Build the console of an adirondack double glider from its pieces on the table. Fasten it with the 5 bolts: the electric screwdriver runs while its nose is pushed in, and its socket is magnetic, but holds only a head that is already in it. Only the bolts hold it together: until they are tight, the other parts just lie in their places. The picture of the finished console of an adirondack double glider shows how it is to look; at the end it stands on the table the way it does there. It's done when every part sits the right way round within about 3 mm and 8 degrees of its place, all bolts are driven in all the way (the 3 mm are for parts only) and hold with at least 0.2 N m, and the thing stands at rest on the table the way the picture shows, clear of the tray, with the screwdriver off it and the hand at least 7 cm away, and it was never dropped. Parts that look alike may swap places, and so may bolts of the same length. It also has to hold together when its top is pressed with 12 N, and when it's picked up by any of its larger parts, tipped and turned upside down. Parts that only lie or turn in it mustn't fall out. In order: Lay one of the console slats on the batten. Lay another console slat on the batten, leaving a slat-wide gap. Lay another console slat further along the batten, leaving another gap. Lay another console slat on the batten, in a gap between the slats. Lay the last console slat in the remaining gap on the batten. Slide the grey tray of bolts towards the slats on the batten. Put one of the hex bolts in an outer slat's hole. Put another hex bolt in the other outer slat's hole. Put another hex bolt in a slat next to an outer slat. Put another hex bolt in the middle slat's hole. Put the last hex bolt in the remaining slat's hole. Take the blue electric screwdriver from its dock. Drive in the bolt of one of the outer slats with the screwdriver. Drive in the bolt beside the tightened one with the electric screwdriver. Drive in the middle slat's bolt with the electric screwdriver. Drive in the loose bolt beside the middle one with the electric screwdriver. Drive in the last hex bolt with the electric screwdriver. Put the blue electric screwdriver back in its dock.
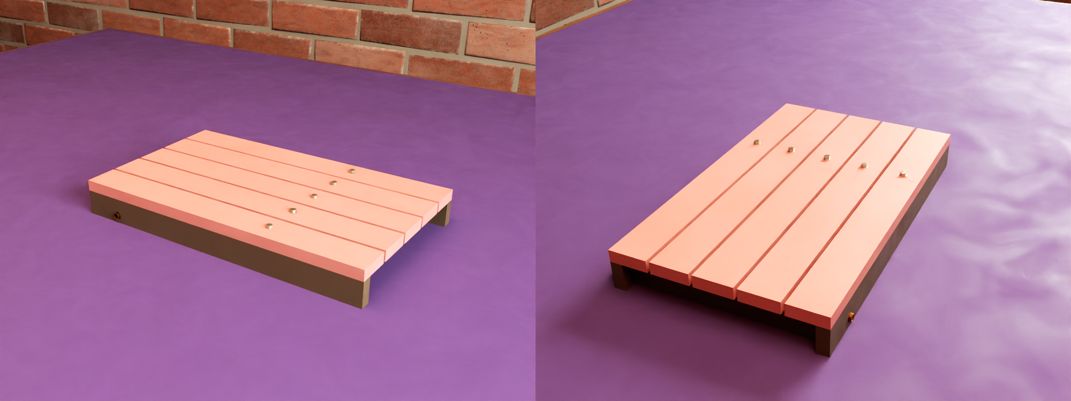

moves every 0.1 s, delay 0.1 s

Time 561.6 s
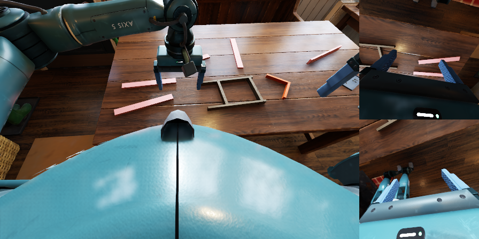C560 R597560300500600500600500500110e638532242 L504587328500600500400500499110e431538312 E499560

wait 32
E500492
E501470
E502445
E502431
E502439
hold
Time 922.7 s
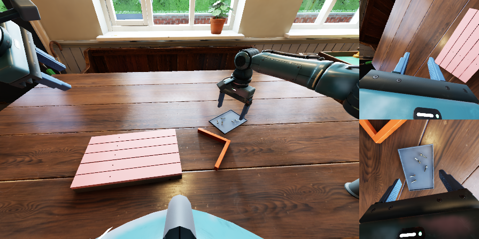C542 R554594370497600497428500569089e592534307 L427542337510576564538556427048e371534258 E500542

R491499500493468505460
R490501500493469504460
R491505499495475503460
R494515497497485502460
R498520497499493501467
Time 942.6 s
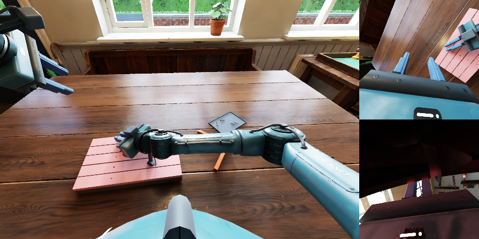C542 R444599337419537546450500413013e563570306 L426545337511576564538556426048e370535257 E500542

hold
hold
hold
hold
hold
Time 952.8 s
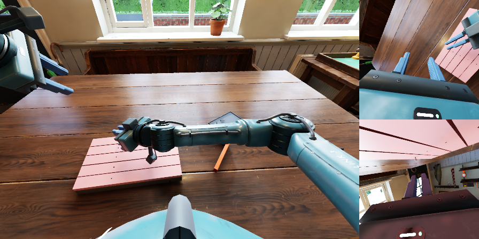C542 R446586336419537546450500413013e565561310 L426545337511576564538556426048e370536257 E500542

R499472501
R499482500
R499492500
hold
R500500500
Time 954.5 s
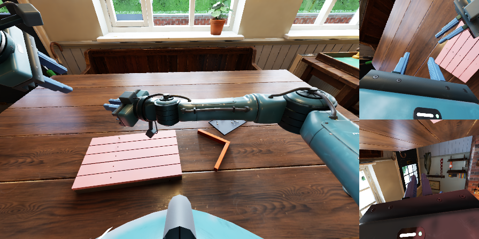C542 R445565344408516535467515407013e569547313 L427544337510576564538556427048e371535258 E500542

R505497502513483497500
R510504501512482493500
R516514501511481488500e506483500
R524522504510482482500e506485499 Le500498499
R534532508508484477500
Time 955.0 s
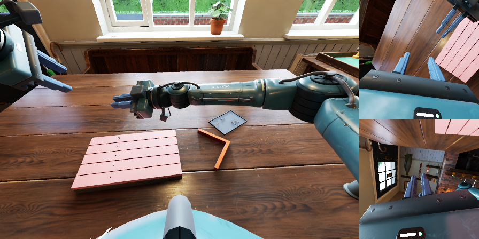C541 R452569345404529507505538408013e572539313 L427544337510577563538556426048e371535258 E500542

R544535513506486473500e506483498
R554538517504490469500e506485498
R564536522503494466500e506484498
R573531526502497465500e505484498 Le500500500
R579524528501501465500e504484497
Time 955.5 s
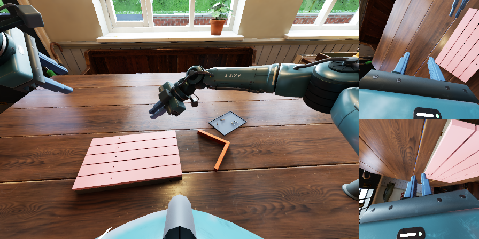C542 R482589355435576497540531414013e575531311 L426544337511576564538556426048e370535257 E500542

R583517528501505465500e504486497
R581507526501508467500e504487497
R579499523501510469500e503487497
R572494517500511472500e502489497
R563490513500511476500
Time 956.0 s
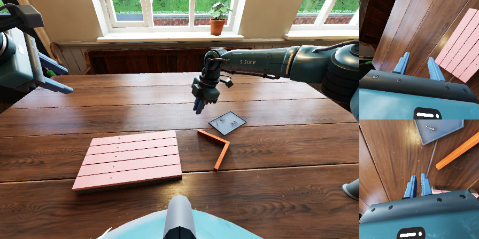C542 R525592369489599503538507408013e577524309 L426544337511577563538556426048e370536258 E500542

R552488510501509480500e501493498
R539488506501507485500
R528491504500506489500
R517494502500504493500
hold
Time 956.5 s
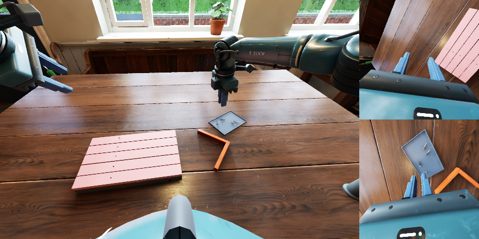C542 R546587373516599504526500403013e579521309 L427544337510576564538556427048e371536258 E500542

R501500500
hold
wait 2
R499504500500500500507
R499509500
R499516500
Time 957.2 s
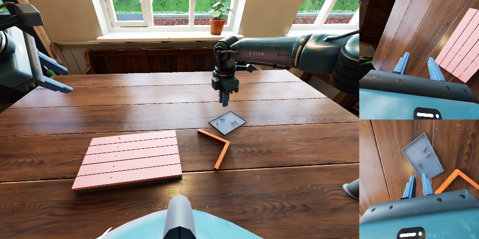C542 R547589373516599504526500403020e579522309 L427544337510576564538556427048e371536258 E500542

R499523501
R500527501
R502527500
R503523500
R504517500
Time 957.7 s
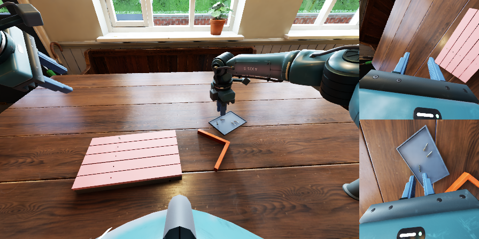C542 R547602373516599504526500403020e578528311 L427544337510576564538556427048e371536258 E500542

R503511500
hold
hold
hold
hold
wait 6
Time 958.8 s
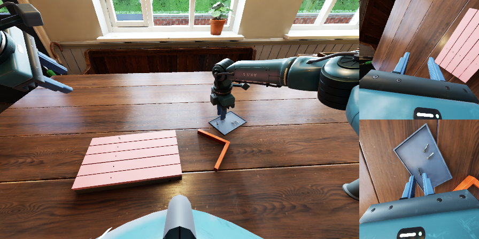C542 R548604373516599504526500403020e579530311 L427544337510576564538556427048e371536258 E500542

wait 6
R500500500500500500492
R500504499
R501508499
R501511499500501500500
R501510500
R501508500
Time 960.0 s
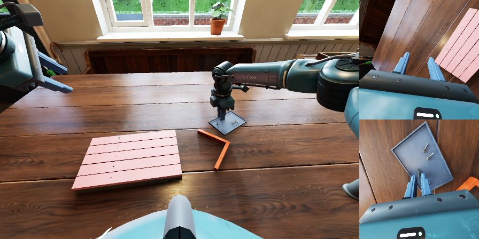C542 R548608373516599504525500403012e579532311 L427544337510576564538556427048e371536258 E500542

R502506500
R502505500
hold
hold
R501502500500500500488
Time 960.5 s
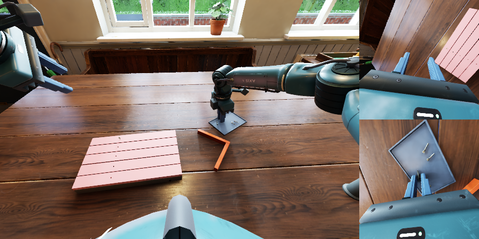C541 R549610373516599504525500403012e579533311 L427544337510576564538556427048e371536258 E500542

hold
hold
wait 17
R500502500
R500497500
R500490500
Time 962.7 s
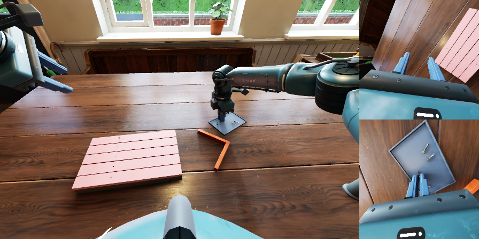C541 R549609373516599504525500403006e579532311 L427544337510576564538556427048e371536258 E500542

R498476499499500501500
R495465495498500502500
R485463487497499506500
R473466478495498510500
R466471473493497511500
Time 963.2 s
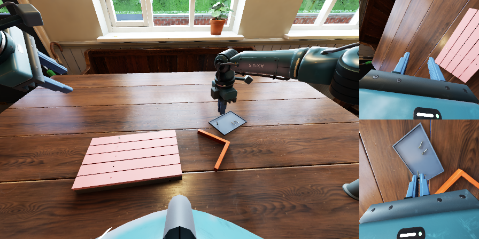C542 R542593367507600500527498404006e583524309 L427544337510576564538556427048e371536258 E500542

R463475472493497512500
R462477470492497514500
R462478468492497514500
R462482468492498514500
R460486467492498515500
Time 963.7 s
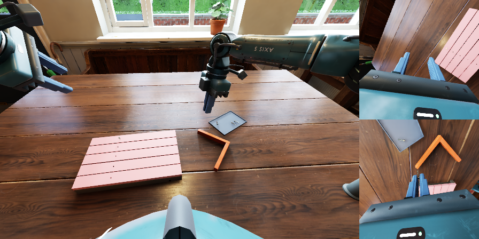C542 R522580351484598486533492406006e585522307 L427544337510576564538556427048e371536258 E500542

R459490466492497516500e504504500
R460492467493497516500
R458493467493497516500
R457494468493497516500
R457495467493498517500
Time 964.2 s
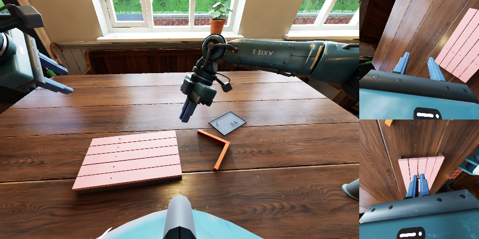C542 R498576332458586472541490409006e585526307 L426545337511576564538556426048e370536258 E500542

R457496467493498517500
R457498466494498517500e494517504
R458500466494498516500 Le500499500
R460505466494498516500
R462509467495498516500
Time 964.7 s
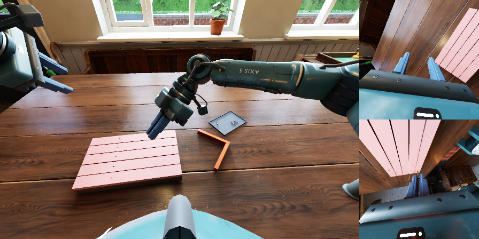C542 R476575313436566461547493412006e581536309 L426544337511576564538556426048e370535258 E500542

R463514466495498516500
R464515467495499516500
R466517468495499515500
R470518470496499513500
R478521479497500509500
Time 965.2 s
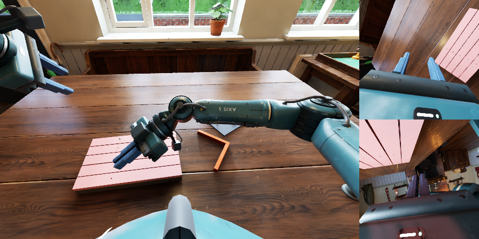C542 R457584295422542453551499414006e574557309 L426545337511577563538556426048e370536258 E500542

R488523492498500505500
R494522498
R497517499500500501500
R500510500
hold
